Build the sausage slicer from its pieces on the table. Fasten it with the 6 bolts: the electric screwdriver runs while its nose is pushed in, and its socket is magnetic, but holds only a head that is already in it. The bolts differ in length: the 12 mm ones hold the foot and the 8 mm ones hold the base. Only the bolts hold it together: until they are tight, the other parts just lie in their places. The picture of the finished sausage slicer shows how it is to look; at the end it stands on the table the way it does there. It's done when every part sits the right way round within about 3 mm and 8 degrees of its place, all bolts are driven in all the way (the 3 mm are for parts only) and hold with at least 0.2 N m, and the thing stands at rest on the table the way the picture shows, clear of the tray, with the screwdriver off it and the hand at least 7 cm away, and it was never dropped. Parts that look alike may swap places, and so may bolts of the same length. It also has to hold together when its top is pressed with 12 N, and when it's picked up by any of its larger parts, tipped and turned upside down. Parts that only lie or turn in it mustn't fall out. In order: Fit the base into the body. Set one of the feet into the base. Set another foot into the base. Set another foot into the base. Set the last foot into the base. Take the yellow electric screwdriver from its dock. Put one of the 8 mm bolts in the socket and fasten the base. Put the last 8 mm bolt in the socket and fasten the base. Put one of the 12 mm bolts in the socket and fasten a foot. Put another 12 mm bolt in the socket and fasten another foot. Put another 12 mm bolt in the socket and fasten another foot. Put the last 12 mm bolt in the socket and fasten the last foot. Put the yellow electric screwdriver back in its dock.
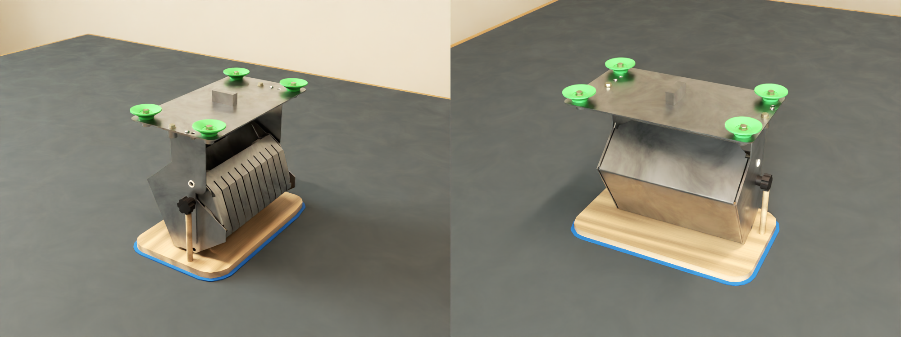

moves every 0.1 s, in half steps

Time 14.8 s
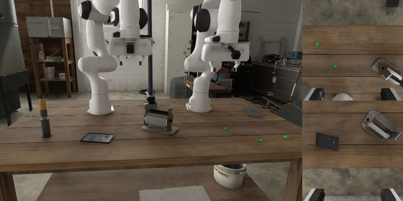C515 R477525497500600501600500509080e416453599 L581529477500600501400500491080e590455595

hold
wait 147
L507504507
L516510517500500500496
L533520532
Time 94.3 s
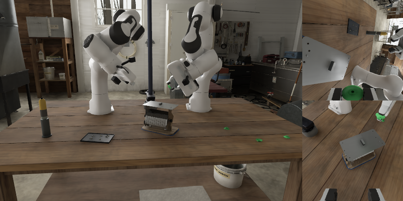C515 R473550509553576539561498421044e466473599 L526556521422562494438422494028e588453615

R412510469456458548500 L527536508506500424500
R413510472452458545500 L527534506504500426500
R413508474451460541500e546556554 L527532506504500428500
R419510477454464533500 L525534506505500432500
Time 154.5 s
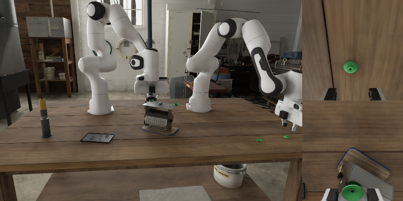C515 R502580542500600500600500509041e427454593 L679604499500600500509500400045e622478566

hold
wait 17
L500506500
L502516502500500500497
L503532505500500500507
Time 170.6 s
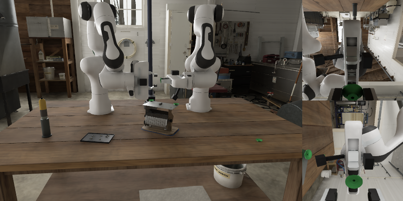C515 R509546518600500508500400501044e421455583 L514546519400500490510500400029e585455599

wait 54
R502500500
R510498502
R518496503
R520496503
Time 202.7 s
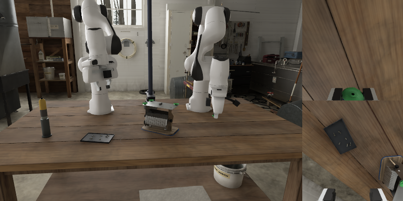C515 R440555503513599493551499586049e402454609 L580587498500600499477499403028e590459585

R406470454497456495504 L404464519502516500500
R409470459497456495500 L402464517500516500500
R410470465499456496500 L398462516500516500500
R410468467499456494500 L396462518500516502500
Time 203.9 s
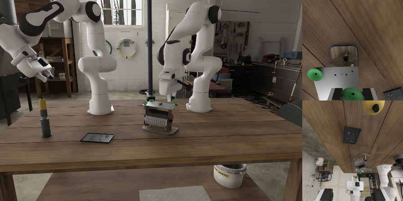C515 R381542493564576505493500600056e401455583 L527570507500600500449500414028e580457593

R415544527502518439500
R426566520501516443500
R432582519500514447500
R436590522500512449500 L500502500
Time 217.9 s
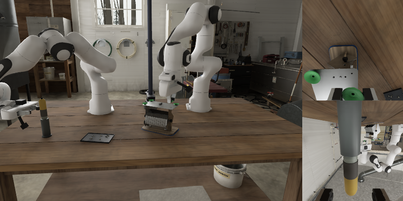C515 R353583503599500483517500599056e374502536 L527572507499600500449500414028e580457592

L500502500500500498500
L502512500507500495500
L504522503513500494500
L504530501513500494500
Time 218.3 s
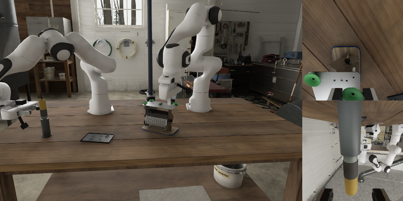C515 R353583503599500483517500599056e374502536 L528575507503600506449506414028e580458589

L502530500511500496500
L500526500507500497500
L498518500
L500512502
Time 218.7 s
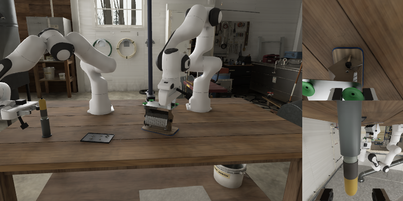C515 R353583503599500483517500599056e374502536 L528580508505599510449511415028e578461584

L500506500e505502493
L500504500
L500502500500500500514
L500500500500500500513
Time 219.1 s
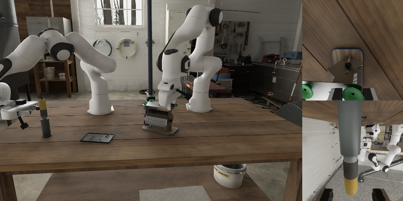C515 R353583503599500483517500599056e374502536 L528581508505599510449511414031e579461583

hold
hold
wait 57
R502500500500500500503
R513502496e511500494
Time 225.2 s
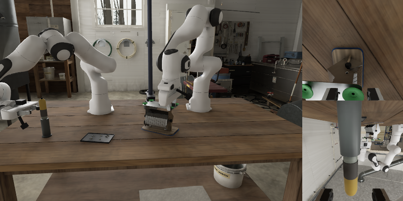C515 R353583503599500483517500599058e374502536 L528581508505599510449511414041e579461583

R526502492500500500496
R540500488
R544498489 L500500500
R544500489
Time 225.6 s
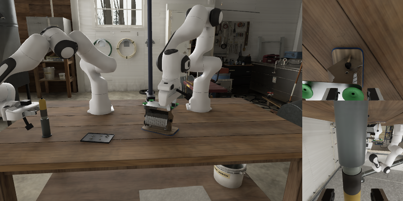C515 R361584501599500483517500599052e379499535 L528581508505599510449511414041e579461583

R535502494
R529500495
R525498496e519492495
R514498498
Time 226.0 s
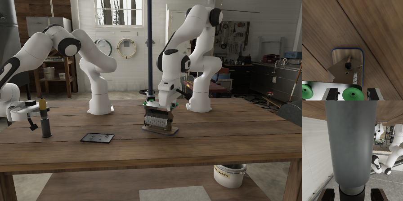C515 R367584499599500483517500599052e383496534 L528581508505599510449511414041e579461583

hold
hold
R500500500500500500460
R500500500500500500460
R500500500500500500460
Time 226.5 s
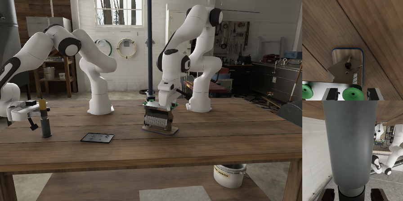C515 R368584499599501483517500599047e384496534 L528581508505599510449511414041e579461583

R500500500500500500460
R500500500500500500467
hold
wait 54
R502494500 L500492500
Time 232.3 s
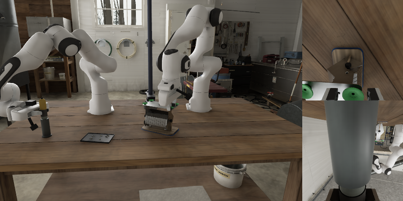C515 R368583499599501483517500599032e384496534 L528581508505599510449511414041e579461583

R500482500 L502480500500502500500
R500464500 L496462501500510500500
R500452500 L487448504500522502500
R502446500 L472440508499542504505
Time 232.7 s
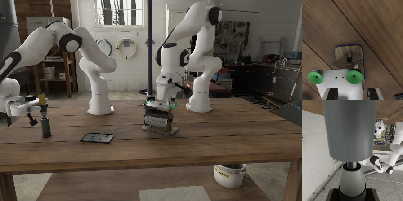C515 R368576500599501483517500599032e385492536 L526572508505599509439510421041e580459588

R500444498e514468516 L460442510501560506500
R499444496 L449446512501570506503
R501444496498498500500 L449450514501574506500
R498444498 L449448514499574506500
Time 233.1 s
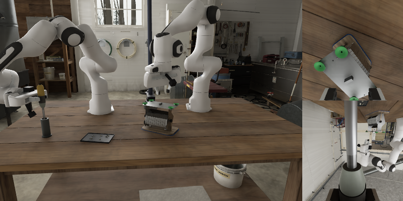C515 R368564499599501483517500599032e387484541 L516561511504600507407506463045e579457593

R498444498 L451446516499574506500
R504444499 L451444516501574506503
R515440496e522464528 L451444514501572506500
R538448488500498500500 L451446512499572506505
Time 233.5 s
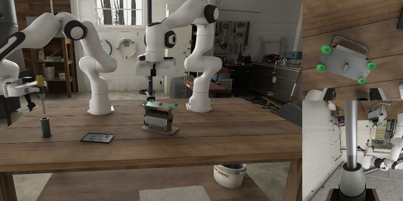C515 R370552498599501483517500599032e390477546 L505549514503600505402502518050e578456597

R566466480500496500500 L451448512497574504500
R591484476500494500500 L451446512497574504500
R605494477500494500500 L451444516499574504500
R607498477500494500500e543474523 L450444518499572504503
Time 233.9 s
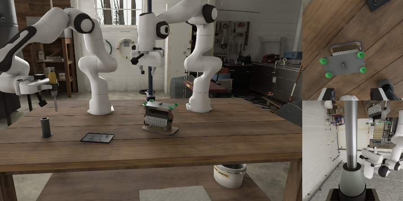C515 R389549493599500488512500599032e398469552 L495537517502600503427499568053e577456599

R605498477500492500500 L451446514497572504500
R603496478500492500500 L451448512497572504500
R602496482498494502500 L451448512498572502500
R605498491498494502500 L449458512498564502503
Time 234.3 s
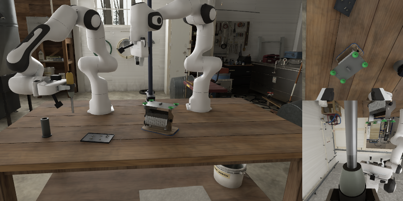C515 R412549489600500493507501600032e406465557 L484526520500600501473499596056e575457598

R609498502500494500500 L444474507498548502500
R611498514502494500500 L449492500500528500500
R608498524500494502500 L456504497500512500500
R604496535500492502500 L472506496
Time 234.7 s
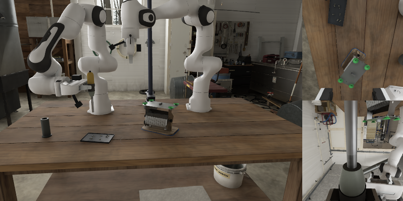C515 R435549492600500498502500600032e410461565 L474524520500600500492500600056e572459591

R596496544500492502500 L488504496
R591496553500494500500
R587498561500494500500
R587500565500494502500
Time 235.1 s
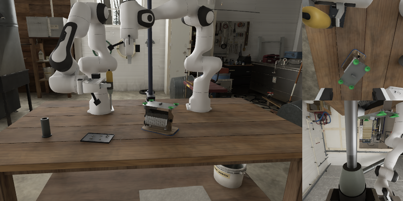C515 R455548504600500503497500600032e411456575 L474524520500600500491500600056e571460590

R586500567500494502500
R581500564500492500500
R575498561500492500500
R561498550
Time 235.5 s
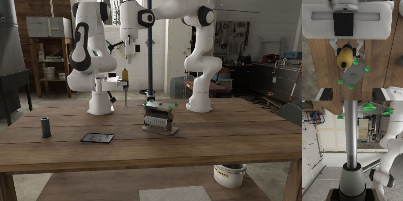C515 R470548516600500508492500600032e410454584 L474524520500600500491500600056e571460590

R543498535500498502500
R523500518
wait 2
R500498500
hold
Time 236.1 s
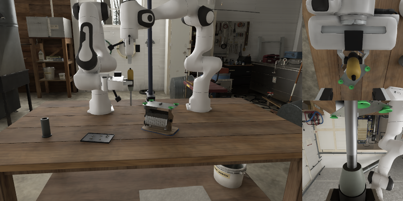C515 R477548521600501509491500600032e410454588 L474524520500600500491500600056e571460590

hold
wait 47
L500500500500500500503
L500510500
L502524502500500500496
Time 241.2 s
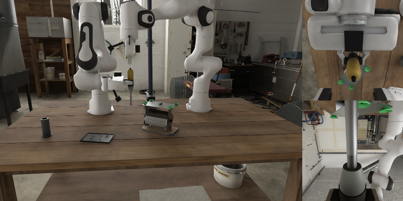C515 R477548521600500509491500600032e410454588 L474526520500600500491500600059e571460590

L502542500
L502552498
L502552498
L500540500
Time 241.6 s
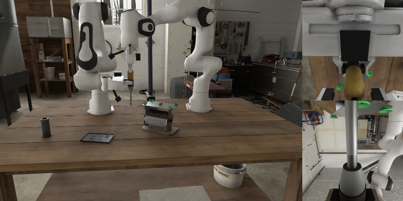C515 R477548521600500509491500600032e410454588 L474535520500600500491500600052e571461589

L500530502
L502526502
L502518502
hold
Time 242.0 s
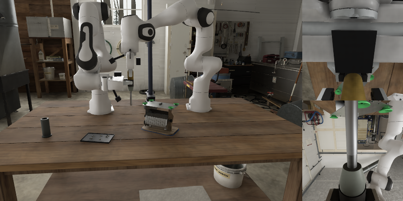C515 R477548521600500509491500600032e410454588 L474540520500600500491500600052e570461588

hold
L500498500500500500460
L500500500500500500460
L500500500500500500460
L500500500500500500460
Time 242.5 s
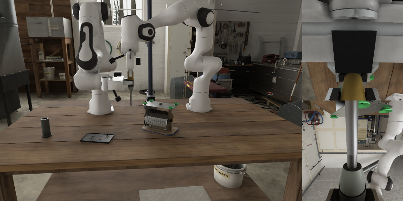C515 R477548521600500509491500600032e410454588 L474540520500600500491500600032e570461588

hold
hold
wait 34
R500500500500500500518
hold
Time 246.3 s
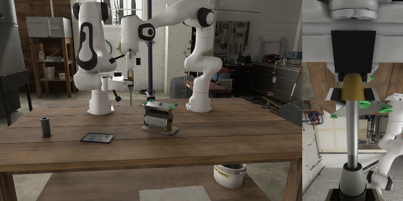C515 R477548520600500509491500600040e410454588 L474541520500600500491500600032e570461588

hold
hold
hold
R488500500
R474500498
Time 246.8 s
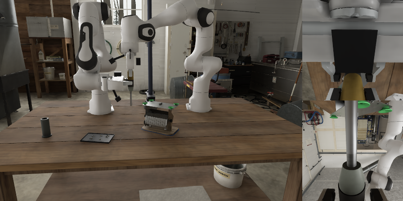C515 R476548521600500509491500600050e410454588 L474541520500600500491500600032e570461588

R460500496
R452500494
R456498495
R464498496
